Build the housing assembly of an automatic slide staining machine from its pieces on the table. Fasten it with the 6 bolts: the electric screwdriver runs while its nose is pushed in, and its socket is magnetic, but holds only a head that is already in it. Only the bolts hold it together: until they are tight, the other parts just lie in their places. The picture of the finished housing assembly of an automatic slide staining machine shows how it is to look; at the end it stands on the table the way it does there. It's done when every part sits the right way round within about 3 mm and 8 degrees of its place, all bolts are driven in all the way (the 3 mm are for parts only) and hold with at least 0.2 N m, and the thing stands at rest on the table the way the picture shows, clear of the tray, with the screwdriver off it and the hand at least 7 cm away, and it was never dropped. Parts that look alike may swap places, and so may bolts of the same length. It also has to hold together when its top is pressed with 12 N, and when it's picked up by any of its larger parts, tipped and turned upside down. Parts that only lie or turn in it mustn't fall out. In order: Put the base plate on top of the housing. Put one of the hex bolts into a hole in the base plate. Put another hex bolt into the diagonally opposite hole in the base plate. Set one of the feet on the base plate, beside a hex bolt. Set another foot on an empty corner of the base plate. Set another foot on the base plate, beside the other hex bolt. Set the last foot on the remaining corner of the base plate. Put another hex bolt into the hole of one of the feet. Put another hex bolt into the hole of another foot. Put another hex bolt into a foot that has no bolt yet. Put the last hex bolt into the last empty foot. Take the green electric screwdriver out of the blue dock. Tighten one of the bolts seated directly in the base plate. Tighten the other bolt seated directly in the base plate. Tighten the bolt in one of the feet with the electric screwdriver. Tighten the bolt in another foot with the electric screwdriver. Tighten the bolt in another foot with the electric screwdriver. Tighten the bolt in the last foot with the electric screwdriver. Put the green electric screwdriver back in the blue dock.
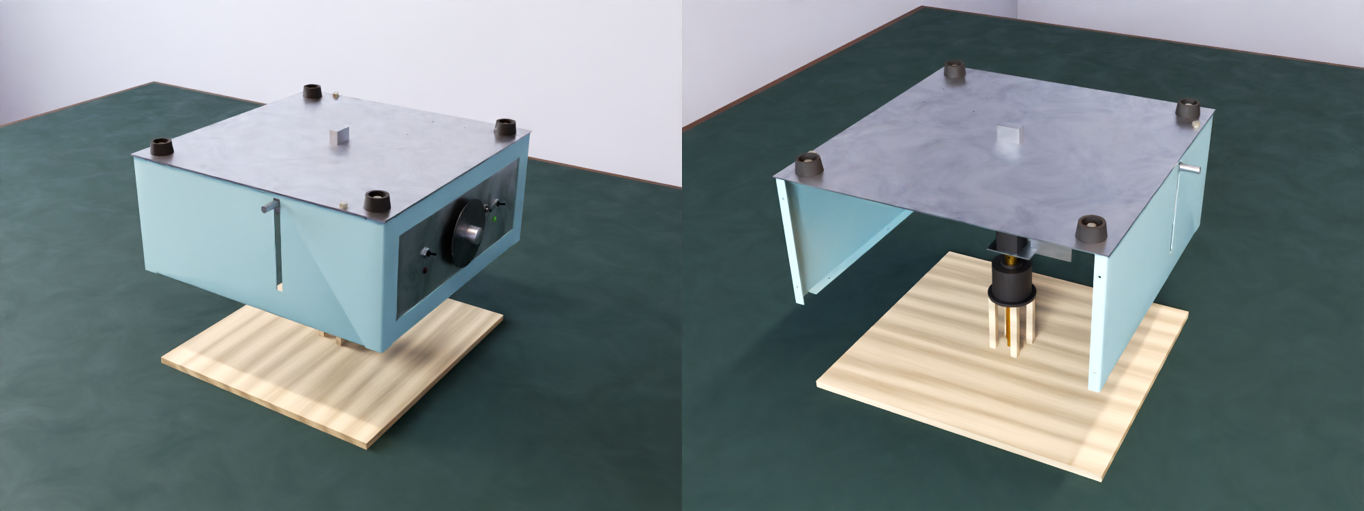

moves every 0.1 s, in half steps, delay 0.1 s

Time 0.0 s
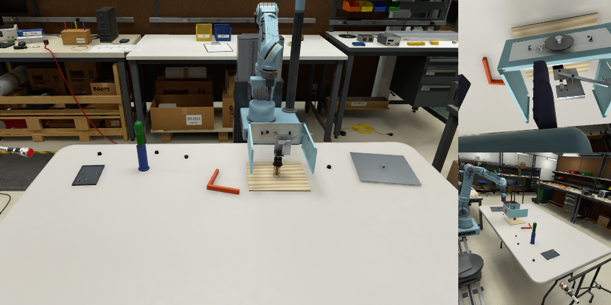C529 R540634608500600500600500503072e543558685

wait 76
R504500499500498500500
R521506498502488499500
R544512496503474501500
R568518493504460500500
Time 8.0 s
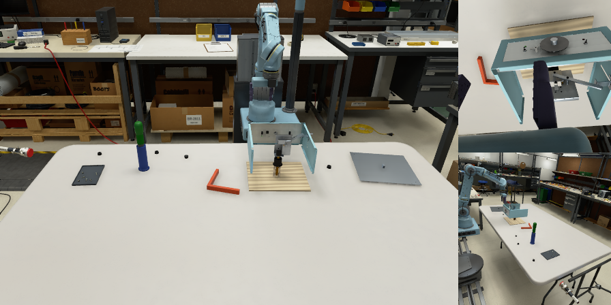C529 R544635607499600501599501513072e543558684

R584522491504450500500
R592524488505446502500
R592524488505446502500
R591524487505446502500
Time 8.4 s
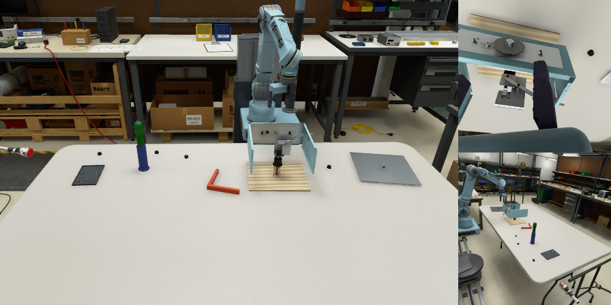C529 R564640605497600504586501550072e547560676

R593524486503444503500
R592522484503444503500
R594522483503444503500
R591522485503446503500
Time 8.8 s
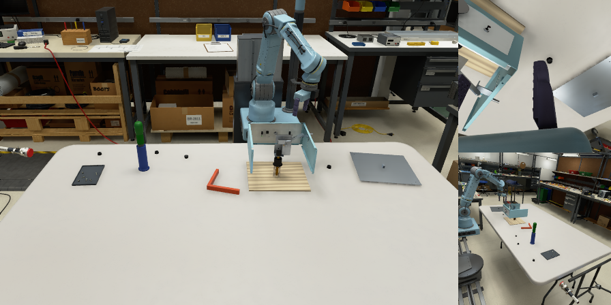C529 R584645601492600505558500582072e552565665

R592522488501446504500
R594524488501444504500
R589524487502446506500
R591524487500446506500
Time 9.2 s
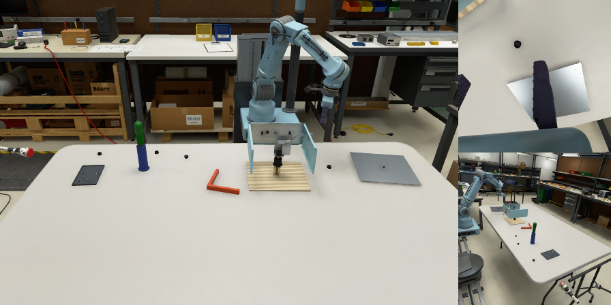C529 R604650598487599503519500598072e562571655

R593526486500444504500
R591526487500446504500
R589526487500448504500
R587524488498448505500
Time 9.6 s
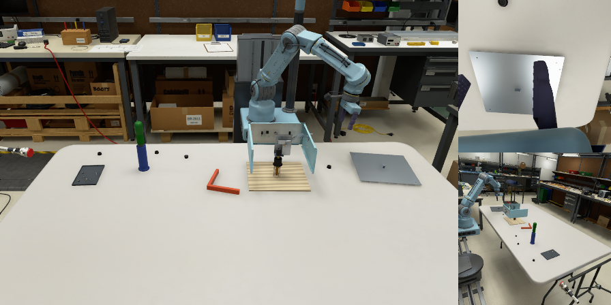C529 R625656595483598496477500597072e574580647

R581522488497452503500
R565516490499462503500
R546510491499472503500
R523504493498486501500
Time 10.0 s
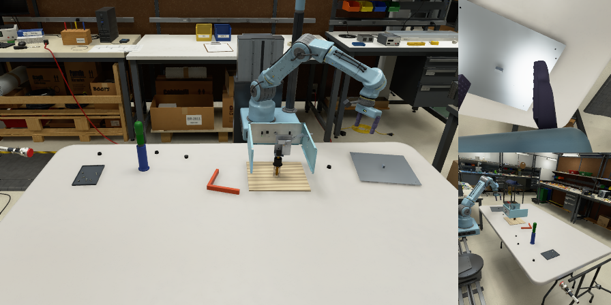C529 R640659593482598490449500586072e584588643

R506502498
hold
hold
hold
hold
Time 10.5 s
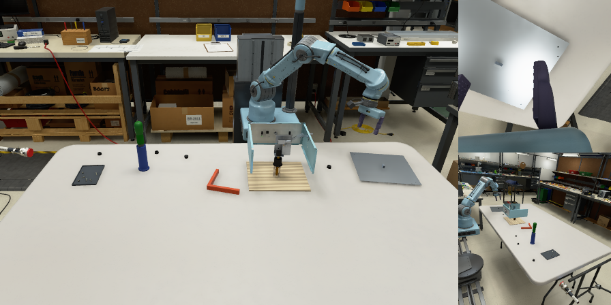C529 R640660593482598489448500585072e585588643

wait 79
R502502499500502500500
R503506497502514499500
R506512493501528497495
R508520488500542496500
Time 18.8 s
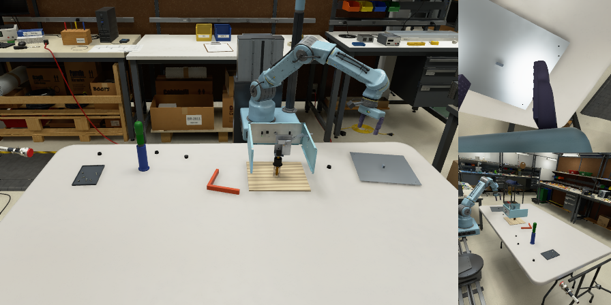C529 R641661592482598491455500589072e586590642

R510526488500548496494
R512526487502552495500
R512526487500554496496
R512526487500556496500
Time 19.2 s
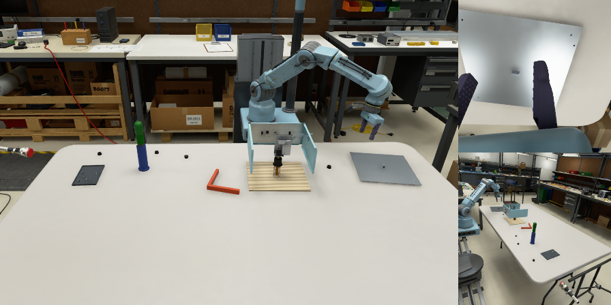C529 R643666590484599498490500600060e590596639

R512526487500554496495e507530480
R510526488499552496500
R510526486499554496496
R512526487498554494500
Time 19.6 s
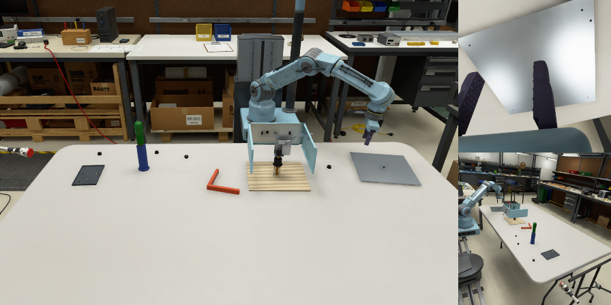C529 R646672587487599504532500595052e592602635

R511526485498554494496
R511526485497554497500
R512526487497554497496
R510526488497554497500
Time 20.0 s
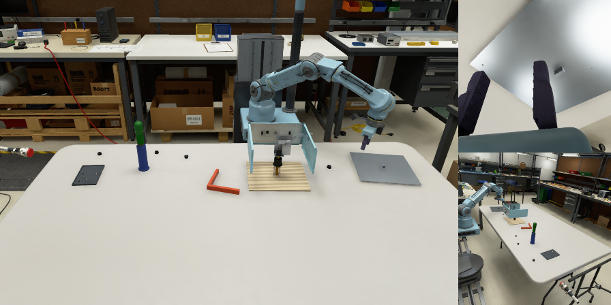C529 R648677584493600506567500574046e594606634

R509528484495554498496
R510528486495554498500
R510526488495556498496
R509526484495554498500
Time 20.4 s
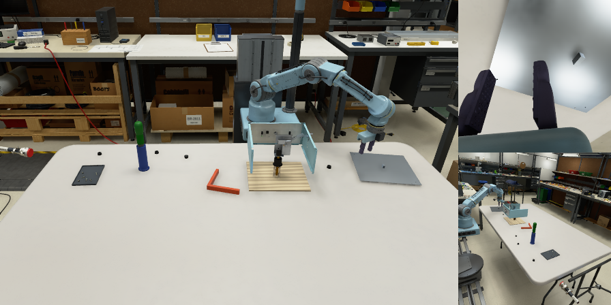C529 R650683581497600505592500540039e596610633

R509526484495554498496
R508524486496550500500
R508522488496544500500
R507518491496534500500
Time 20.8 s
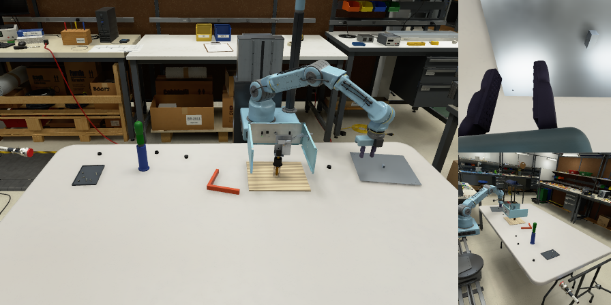C529 R652689577500600502600500502036e599613633

R503512492498524501500
R501504497500512500500
R499502498500502500503
hold
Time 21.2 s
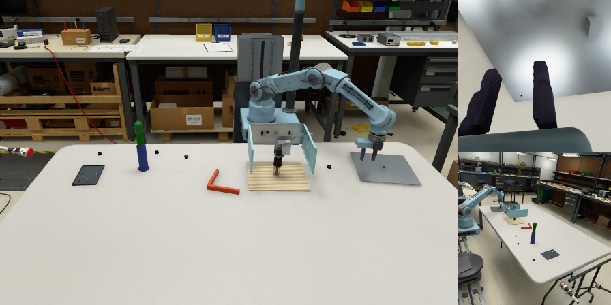C529 R653691576500600500599500487036e600615633

hold
hold
R500500500500500500503
R500500500500500500503
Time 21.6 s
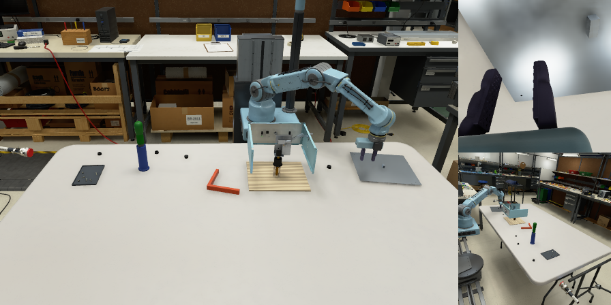C529 R653691576500600500599500487037e600615633

R500500500500500500495
hold
hold
hold
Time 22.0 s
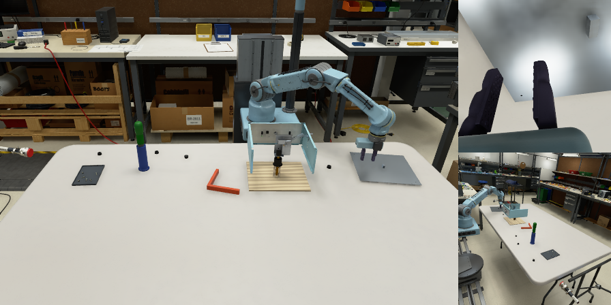C529 R653691576500600500599500487034e600615633

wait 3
B500502500
B500512500
B500527500
B500540500
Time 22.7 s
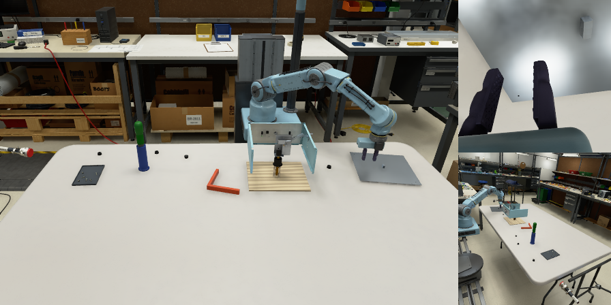C529 R658691576500600500599500487034e605615633

B500542500
B500535500
B500519500
hold
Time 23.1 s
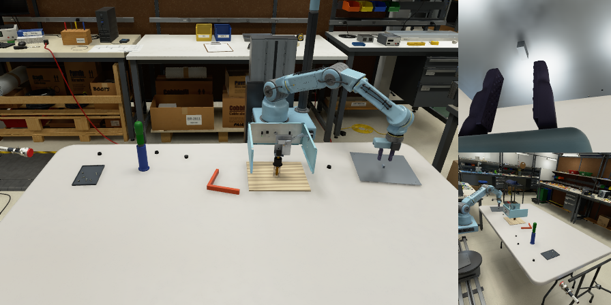C529 R674691577500600500599500487034e620615633

hold
hold
hold
hold
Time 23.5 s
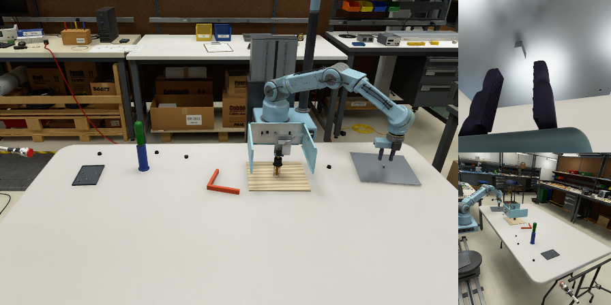C529 R673691576500600500599500487034e620615633

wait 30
R498502501500500500494
R492514501
R486526503500500500494
R488532502
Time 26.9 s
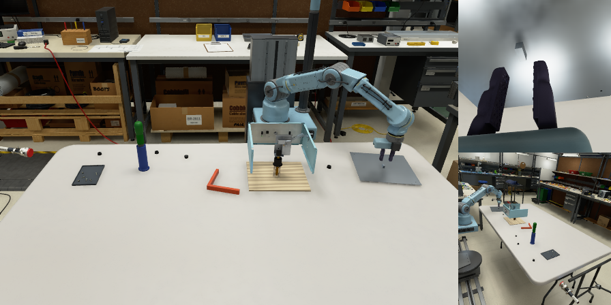C529 R671693577500600500599500487024e619615633

R492530501
R496526501
R498520501
hold
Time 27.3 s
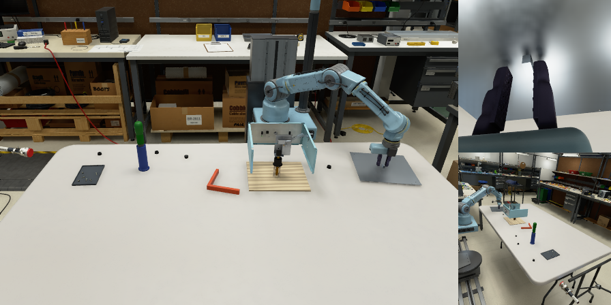C529 R670699577500600500599500487024e619616632

hold
R500498500500500500476
hold
R502500499
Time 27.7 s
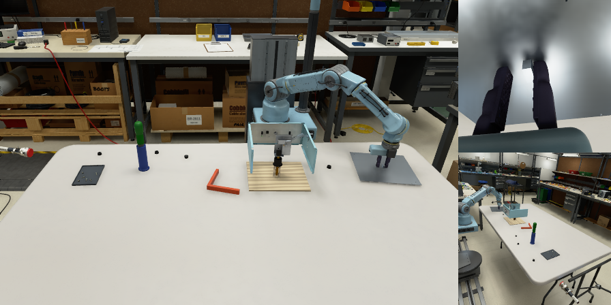C529 R670700577500600500599500487011e619616631

hold
hold
hold
hold
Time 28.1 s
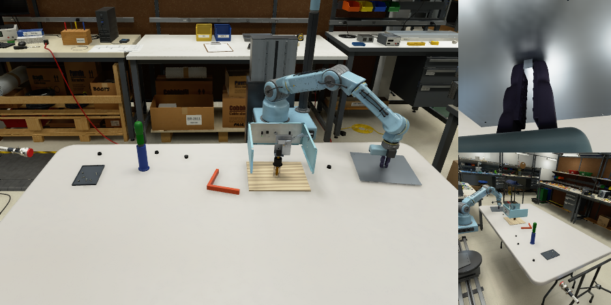C529 R670700577500600500599500487008e619617631

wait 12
R503496501
R503486501
R500466500
R489440500500494500500
R476424498500486500500
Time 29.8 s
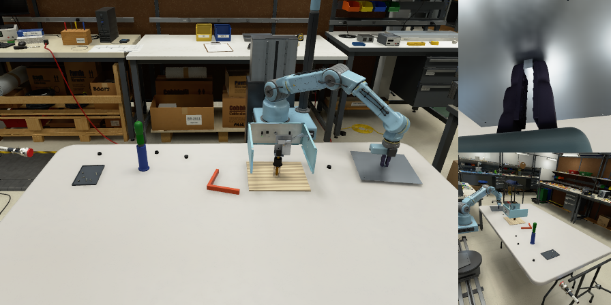C529 R670696577500600501599500487008e618613633

R460418496500478500500
R450418493499472498500
R444418494499470498500
R444414494500470500500
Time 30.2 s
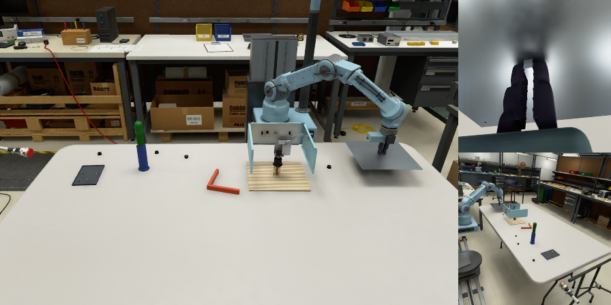C529 R660679576500600500600500506008e608601635

R448416494500470500500
R451418495500470500500
R446416493500468500500
R441418492498468501500
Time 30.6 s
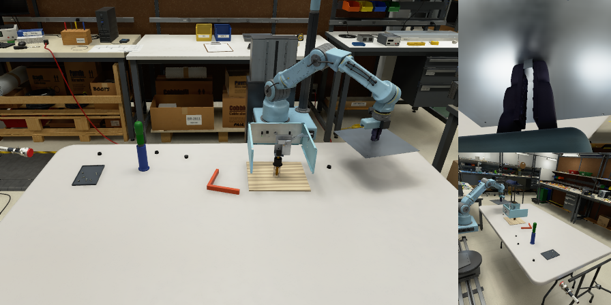C529 R649661575500600501595500530008e599591638

R436426490498470501500
R432430490500468500500
R426442490500466500500
R416452487499466498500
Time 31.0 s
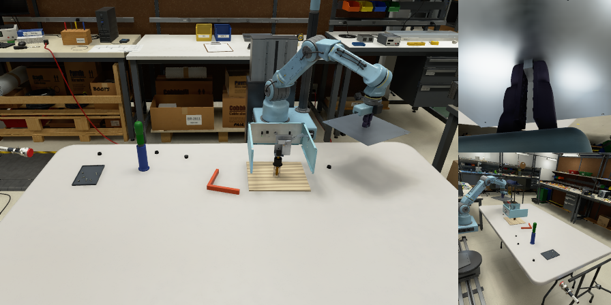C529 R634646573500600500584500554008e589584641

R410464487499468498500
R406474484500468500500
R405484487500468500500
R403492488500470500500
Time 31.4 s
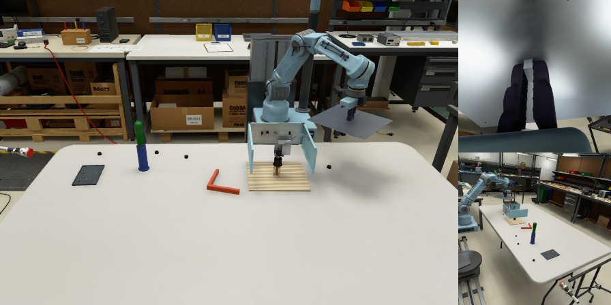C529 R614640570500600500568500574008e577580643

R404498490500470500500e442490505
R401500488498470501500
R404504490500472500500
R407504491500472500500
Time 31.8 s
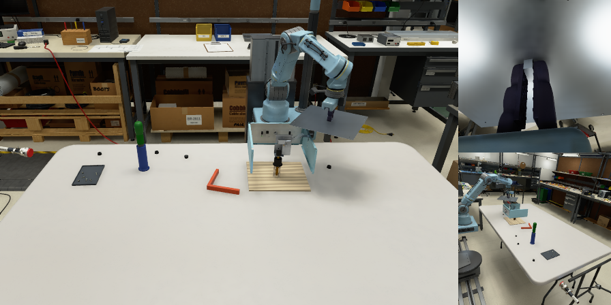C529 R593640567500600500548500588008e565578644

R404508490500470500500
R403512488500470500500
R403514488500470500500
R408516488497472499500
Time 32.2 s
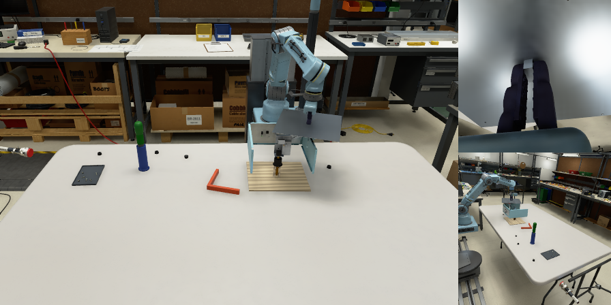C529 R571643565500600501526499597008e554579643

R415514492497474499500
R421514494500476500500
R438512494500480500500
R459508494500488500500
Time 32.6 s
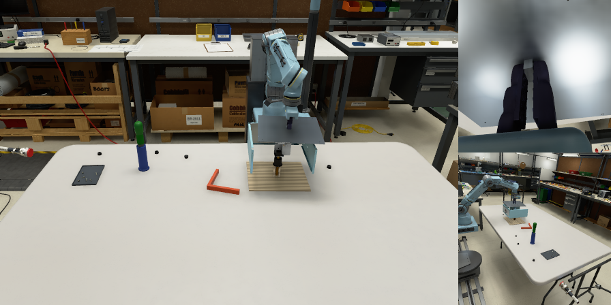C529 R553647563500600500506500600008e546582643

R480500497500494500500
hold
hold
hold
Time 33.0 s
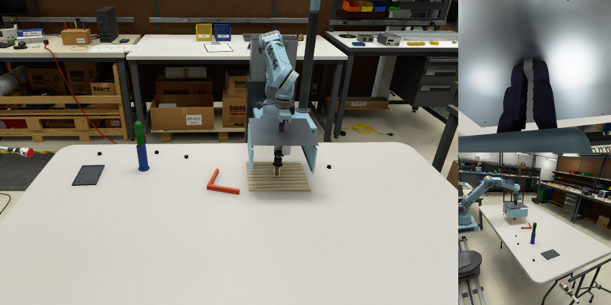C529 R549648562500600500501500600008e544582642

hold
hold
R500496500500498500500
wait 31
R499500503
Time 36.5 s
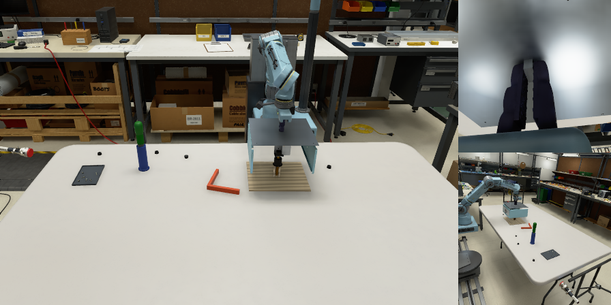C529 R549648562500600500501500600008e544582642

R499506503
R500506500
R500506500
R500506500
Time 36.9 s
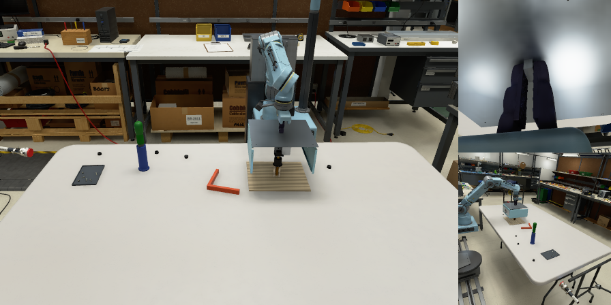C529 R549650562500600500500500600008e544583642

R500506500
R500504500
R499504503
R499502503
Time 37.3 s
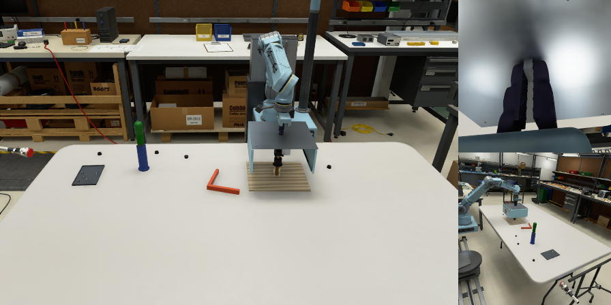C529 R549652562500600500501500600008e544583642

R501502502
hold
R501500502500500500500
R500496500
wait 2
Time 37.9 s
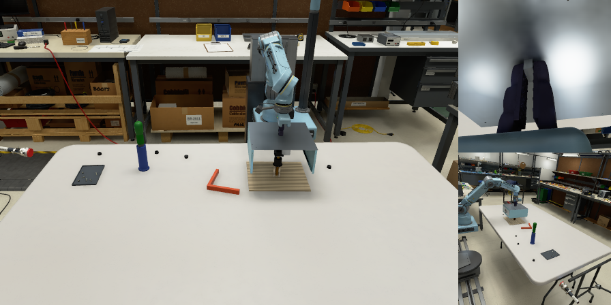C529 R549653563500600500501500600008e544583642

hold
hold
hold
hold
hold
hold
hold
hold
hold
hold
hold
R499494503
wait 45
R503496501
R502498499
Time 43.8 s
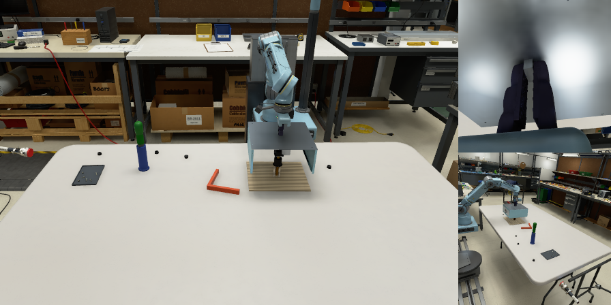C529 R549653563500600500501500600008e544583642

hold
R500496500
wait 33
R499496503
hold
hold
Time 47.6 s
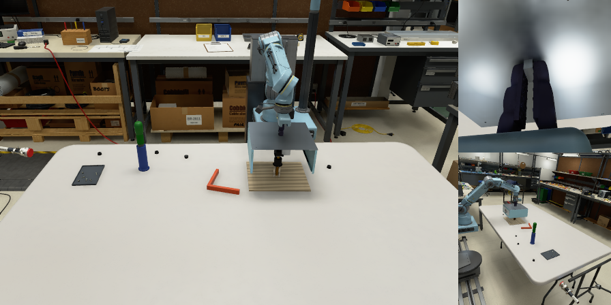C529 R549653563500600500501500600008e544583642

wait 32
R500500500500500500514
R502500499500500500512
hold
hold
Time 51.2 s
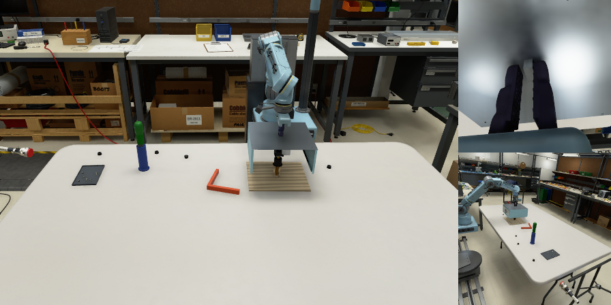C529 R549653563500600500501500600019e544583642

hold
R500496500
R499486503
R500480504
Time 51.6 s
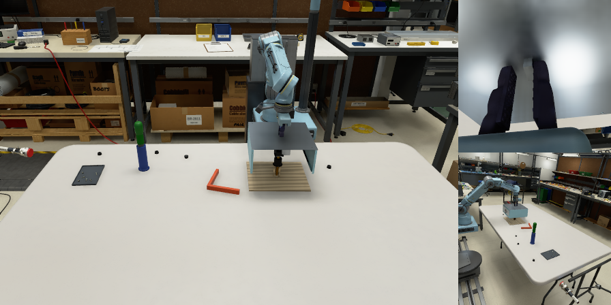C529 R549652563500600500501500600020e544582642

R500482504500502500504
R488484502500508500500
R471482502501518502510
R448484505501530504500
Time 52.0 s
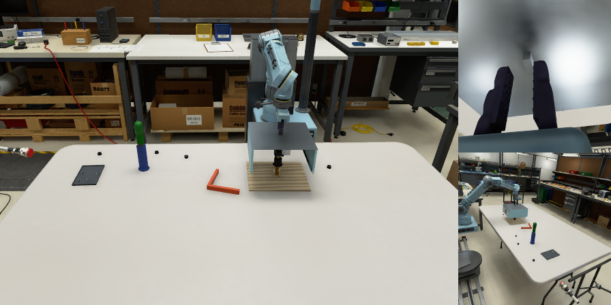C529 R546648564499600500508500600029e544581644

R431490505500542504507
R416492504500550504500
R410492506501552504507
R408492505504554505500
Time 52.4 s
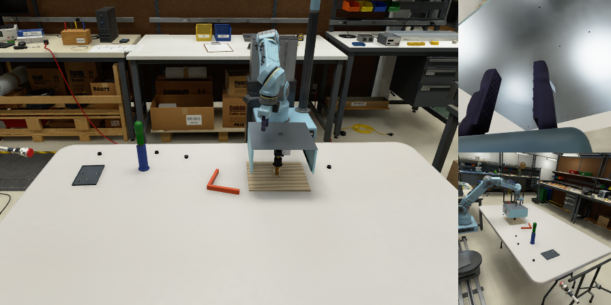C529 R529645565496600501542500591044e540582644

R413492501504552505507
R412492499504554505500
R408492501503554503505
R413492501503550503500
